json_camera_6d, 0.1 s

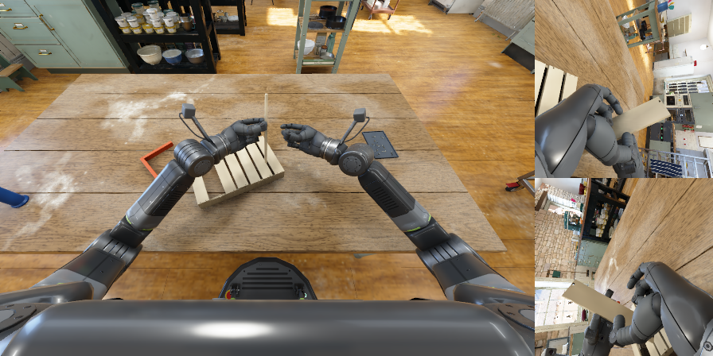R 36 -142 518, -99 -15 -8, 1 -50 87, 30, tips 16 16 107, 16 78 107, 6 43 74, -10 40 66, -22 39 60. L 1 -159 503, 97 -26 -2, 10 47 -88, 20, tips 17 -23 107, 17 -70 108, 6 -46 63, -10 -43 56, -22 -42 51. Base. Head 0 53. Camera 1322, 0 -53 -85
{"right": {"position": [0.036, -0.142, 0.518], "rotation": [0.170, -0.853, -0.494, 0.009, -0.500, 0.866], "gripper": 0.030, "thumb": [0.016, 0.016, 0.107], "index": [0.016, 0.078, 0.107], "middle": [0.006, 0.043, 0.074], "ring": [-0.010, 0.040, 0.066], "little": [-0.022, 0.039, 0.060]}, "left": {"position": [0.001, -0.159, 0.503], "rotation": [-0.236, -0.844, -0.481, 0.102, 0.470, -0.877], "gripper": 0.020, "thumb": [0.017, -0.023, 0.107], "index": [0.017, -0.070, 0.108], "middle": [0.006, -0.046, 0.063], "ring": [-0.010, -0.043, 0.056], "little": [-0.022, -0.042, 0.051]}, "base": [0.000, 0.000, 0.000], "head": [0.001, 0.931]}

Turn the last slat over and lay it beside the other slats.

{"right": {"position": [0.036, -0.142, 0.518], "rotation": [0.169, -0.853, -0.494, 0.009, -0.500, 0.866], "gripper": 0.030, "thumb": [0.016, 0.016, 0.106], "index": [0.016, 0.078, 0.107], "middle": [0.006, 0.043, 0.074], "ring": [-0.010, 0.040, 0.066], "little": [-0.021, 0.039, 0.060]}, "left": {"position": [0.000, -0.159, 0.503], "rotation": [-0.230, -0.844, -0.485, 0.101, 0.475, -0.874], "gripper": 0.005, "thumb": [0.017, -0.031, 0.104], "index": [0.018, -0.060, 0.104], "middle": [0.006, -0.046, 0.062], "ring": [-0.010, -0.043, 0.056], "little": [-0.021, -0.041, 0.052]}, "base": [0.000, 0.000, 0.000], "head": [0.001, 0.931]}
